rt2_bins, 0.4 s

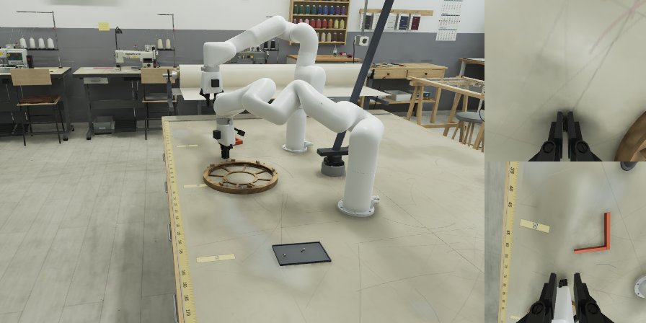R 469 -431 231, 0 0 -100, -97 -25 0, 24. L 431 -253 25, -3 -1 -100, -39 92 0, 6. Camera 728 1462 645, -20 -91 -35, -98 21 2

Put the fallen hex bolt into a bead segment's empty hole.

0 128 128 128 128 128 128 186 128 128 128 128 128 128 195
